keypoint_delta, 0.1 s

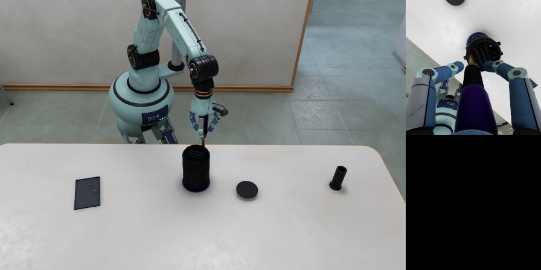R 12 851 984, 1 100 -6, -93 -1 -36, 40, tips 0 -27 147, 24 14 147, -25 14 147. Base. Camera 1109, 1 66 75, 100 -1 0

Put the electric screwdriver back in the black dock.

R501516498490500499506500505t500505500i495497500m504498500 B500500500
